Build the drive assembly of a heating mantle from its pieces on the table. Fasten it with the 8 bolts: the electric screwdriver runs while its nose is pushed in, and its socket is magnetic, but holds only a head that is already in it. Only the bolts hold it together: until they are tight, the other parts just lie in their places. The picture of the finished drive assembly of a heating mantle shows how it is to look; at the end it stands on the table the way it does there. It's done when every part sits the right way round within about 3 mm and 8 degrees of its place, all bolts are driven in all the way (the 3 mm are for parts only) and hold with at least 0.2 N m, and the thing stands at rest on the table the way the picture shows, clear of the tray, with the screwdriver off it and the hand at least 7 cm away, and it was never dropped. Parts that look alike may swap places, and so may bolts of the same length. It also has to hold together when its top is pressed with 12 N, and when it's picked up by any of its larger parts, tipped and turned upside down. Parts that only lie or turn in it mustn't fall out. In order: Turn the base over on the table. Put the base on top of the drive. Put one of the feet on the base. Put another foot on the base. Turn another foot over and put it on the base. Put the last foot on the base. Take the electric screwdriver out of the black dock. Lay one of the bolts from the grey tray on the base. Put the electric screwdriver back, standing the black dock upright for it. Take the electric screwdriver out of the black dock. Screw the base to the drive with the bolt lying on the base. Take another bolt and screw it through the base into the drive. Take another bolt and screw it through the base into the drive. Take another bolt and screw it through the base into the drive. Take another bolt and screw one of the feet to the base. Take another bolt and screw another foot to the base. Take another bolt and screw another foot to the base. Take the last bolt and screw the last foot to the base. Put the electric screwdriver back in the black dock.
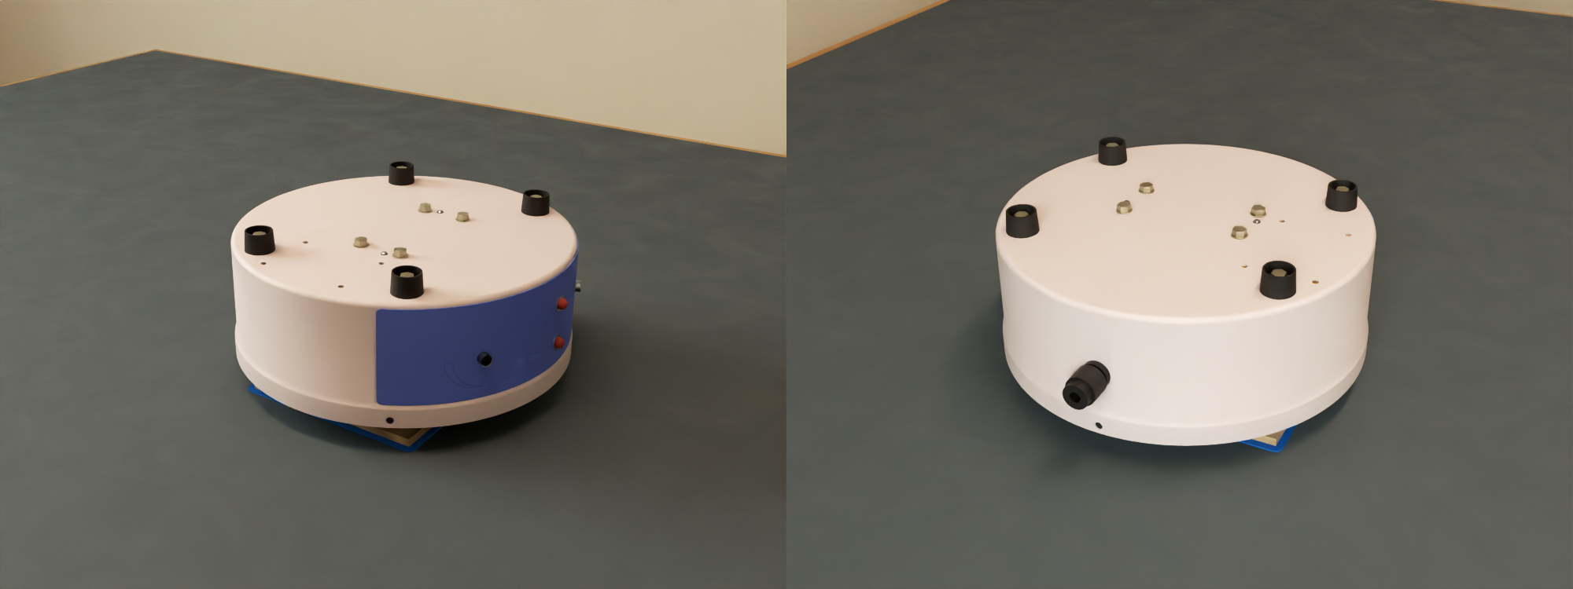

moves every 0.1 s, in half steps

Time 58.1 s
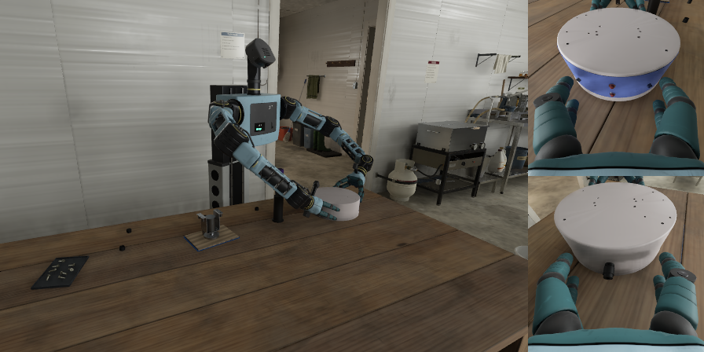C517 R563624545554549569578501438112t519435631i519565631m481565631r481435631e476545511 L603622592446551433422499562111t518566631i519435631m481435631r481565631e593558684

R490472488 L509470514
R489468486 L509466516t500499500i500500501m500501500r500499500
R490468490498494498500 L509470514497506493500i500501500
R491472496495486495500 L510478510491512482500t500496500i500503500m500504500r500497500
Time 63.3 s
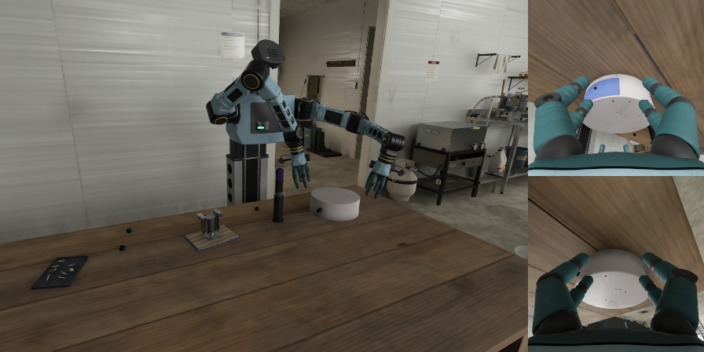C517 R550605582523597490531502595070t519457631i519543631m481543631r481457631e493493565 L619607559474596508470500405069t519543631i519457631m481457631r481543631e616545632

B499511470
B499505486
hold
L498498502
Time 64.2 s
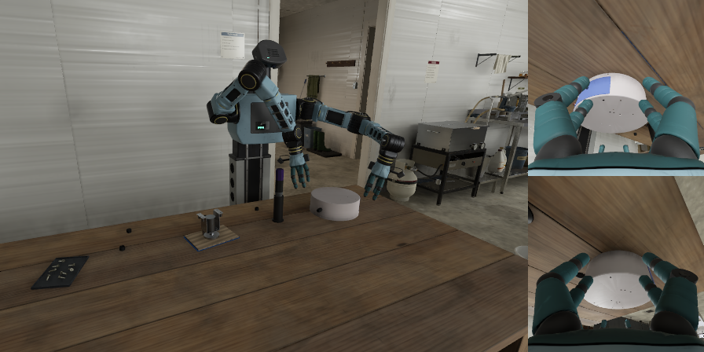C517 R549605581522597489534502594070t519457631i519543631m481543631r481457631e491493567 L617607556475596509467500406069t519543631i519457631m481457631r481543631e617545627

hold
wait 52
Re496510487
Re482534456
Re467564426
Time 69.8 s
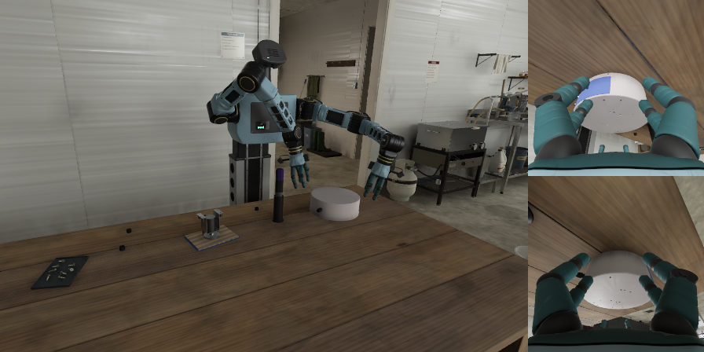C517 R549605582522597490534502594070t519457631i519543631m481543631r481457631e490495565 L617607556475596509467500406069t519543631i519457631m481457631r481543631e617545627

Re458588412
Re455604416
R498500502e455612428
Re457620441
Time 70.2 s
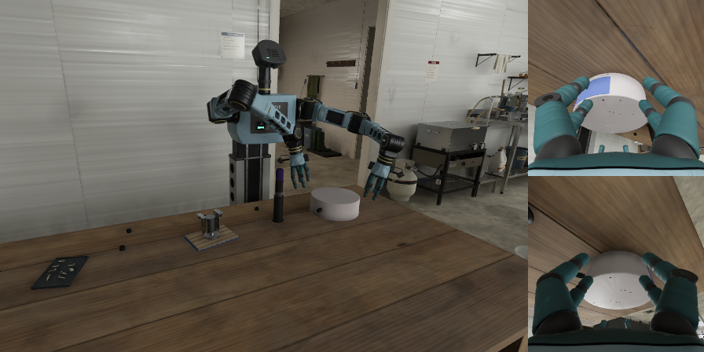C517 R549605582522597490534502594070t519457631i519543631m481543631r481457631e482511550 L617607556475596509467500406069t519543631i519457631m481457631r481543631e617545627

Re458624453
Re461624468
R498500500e471596482 Le497500495
hold
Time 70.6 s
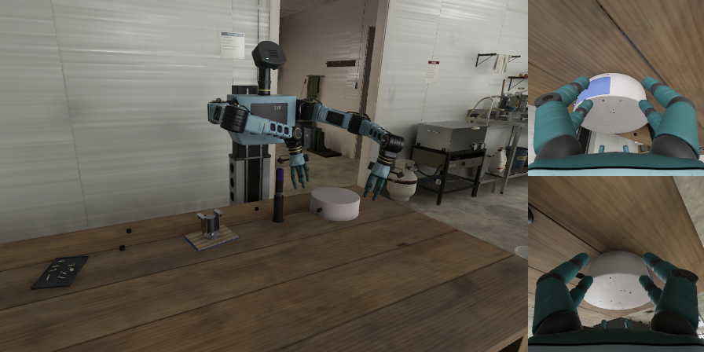C517 R549605582522597490534502594070t519457631i519543631m481543631r481457631e476532544 L617607556475596509467500406069t519543631i519457631m481457631r481543631e617546627

hold
hold
R498500502
hold
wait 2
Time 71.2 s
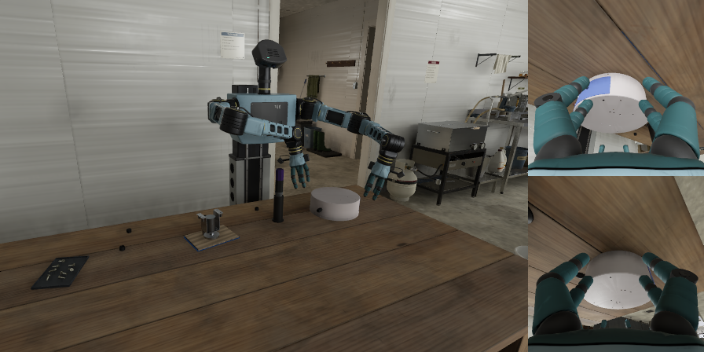C517 R549605581522597490534502594070t519457631i519543631m481543631r481457631e475534543 L617607556475596509467500406069t519543631i519457631m481457631r481543631e617545627

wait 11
R498504502 L497502504
R504520501 L495520507
R510542500 L493542513
R515562499500498500500 L493562517
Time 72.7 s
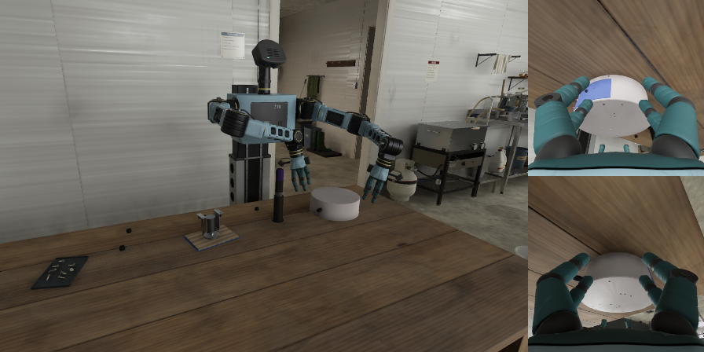C517 R550609581522597490534502594070t519457631i519543631m481543631r481457631e476536544 L617611557475596509467500406069t519543631i519457631m481457631r481543631e617546627

R515572499 L493568517
R513568498 L491562513
R511558498 L488550510
R513534496500500498500 L482530509
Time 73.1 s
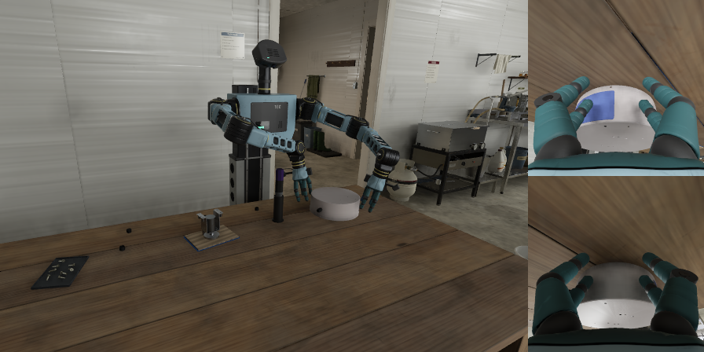C517 R553621581522597490534502594070t519457631i519543631m481543631r481457631e479543546 L615622559475596509467500406069t519543631i519457631m481457631r481543631e616551628

R515514495 L478510506
R513500494 L480500506
R511498494 L482500507
R511498496 L484500507
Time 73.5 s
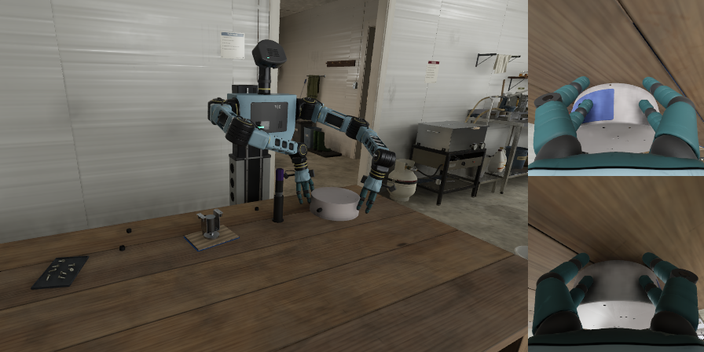C517 R556622580522597490534502594070t519457631i519543631m481543631r481457631e480544547 L613623560475596509467500406069t519543631i519457631m481457631r481543631e617552630

R511500496 L482500507
L482500507
Rr500501500
hold
Lr500498500
Rr500502500
R507498497
Lm500499501r500497500
hold
R507490497 L483492505
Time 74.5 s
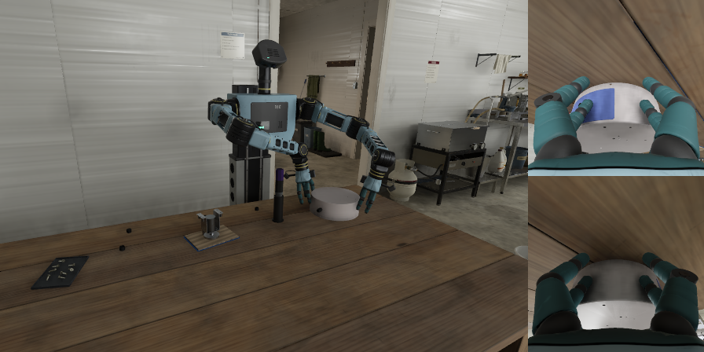C517 R556622580522597491533502594070t519457631i519543631m481543631r481456631e481544547 L613623560476597509467500406069t519543631i519457631m481457631r481544631e617551630

R507476495 L483478505
R509458496r500503500 L485462505500498502500m500499500r500497500
R509444494498500498500e501468496 L487450506
R509434494500498498500 L488438508500496502500m500501500
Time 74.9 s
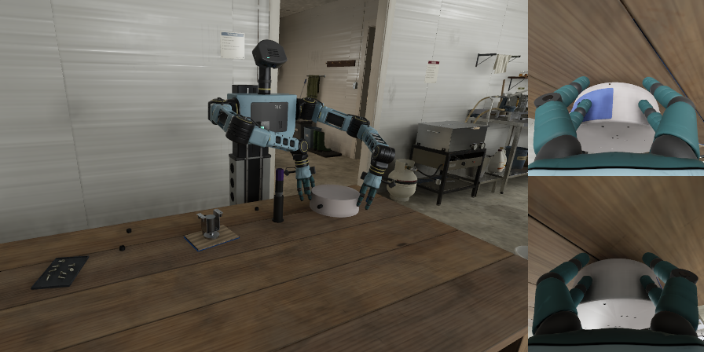C517 R556617580522597491533502594070t519457631i519543631m481544631r481456631e480542546 L613618560475597508467500405069t519543631i519457631m481455631r481542631e618550632

R507422493498496498500 L488424508502496502500m500502500
R506410491498494498500m500498500 L488414508502494502500r500499500
R504402489498492498500 L486410508502494502500m500503500
R504402489498492498500m500497500r500504501 L488408510502494502500
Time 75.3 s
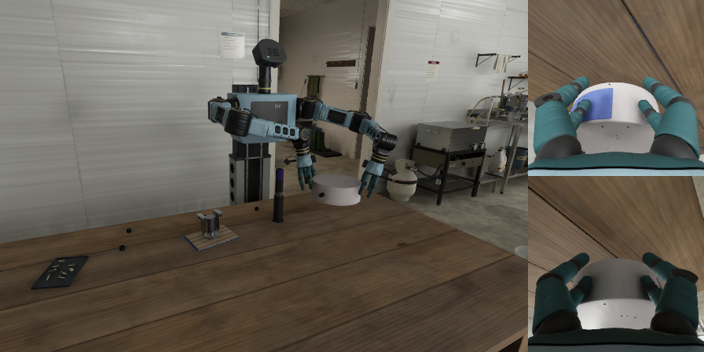C517 R556603579522597491530502595070t519457631i519543631m481545631r481456631e478534545 L613605561475597507471499404069t519543631i519457631m481455631r481542631e621544635

R504404489498492498500 L488404512502494502500m500504500r500500501
R506404491498494498500 L489402512502492502500r500500501
R505402493501492496500m500496500e490452500 L488402512502494500500m500505500
R507402495501492496500r500505500 L488402510502494502500r500499500
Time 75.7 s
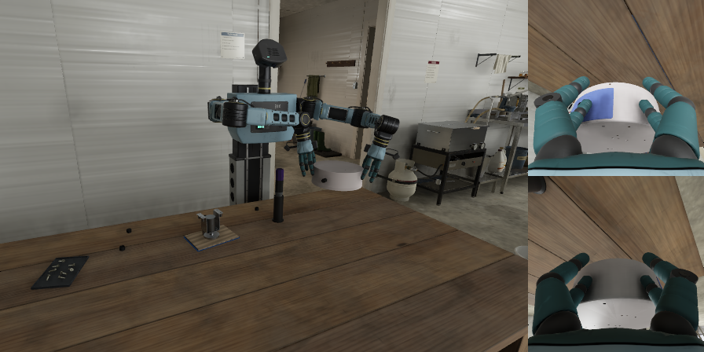C517 R556587578522597492526502597070t519457631i519543631m481545631r481455631e476527544 L613588563475597506476499403069t519543631i519457631m481456631r481543631e622539637

R507404493499492496500m500496500 L486402508502494502500
R506406491498492498500r500506500 L485402505502494502500
R505406487498492498500m500496500 L483404503502494502500m500505500
R500410482498490498500m500496500r500507500 L478412500502492502500
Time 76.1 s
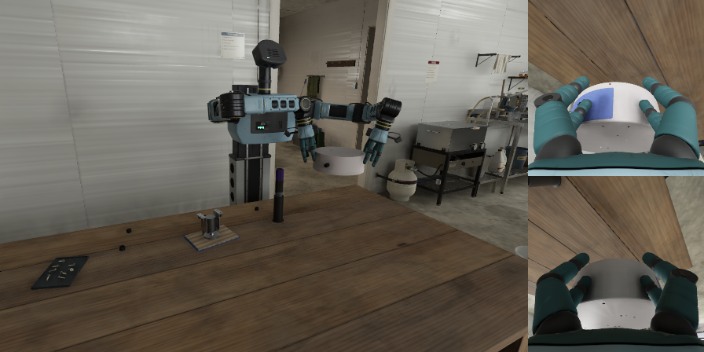C517 R556571576522597493522502598070t519457631i519543631m481544631r481455631e473519544 L614572564474597505480499402069t519543631i519457631m481455631r481543631e623534637

R491420474498488498500r500508500 L473422495502490502500m500506500
R488440467499482496500 L469442500502484500500
R491464462501474496500m500495500r500509500 L471462513502476500500
R496480458500466498500 L477478526502468502500m500507500r500499500
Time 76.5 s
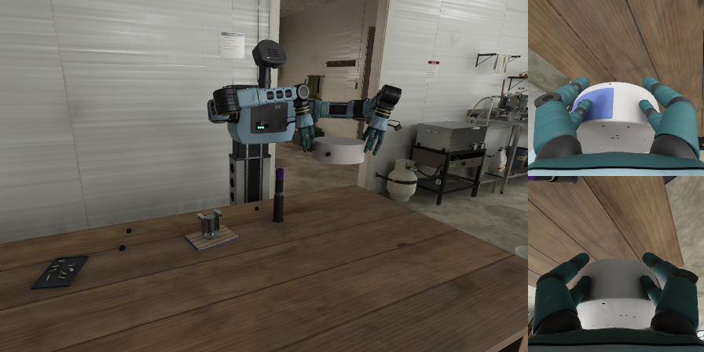C517 R553560571523597496513501599070t519457631i519543631m481544631r481454631e468517543 L612561564474597503489500401069t519543631i519457631m481455631r481543631e623530636

R500486457498462498500r500510500 L479486533502464502500
R504488458498460498500r500511500 L477490534500462502500
R504488458499460496500 L475490534500462502500m500508500
R504488458499460496500r500512500 L471490533500462502500r500498500
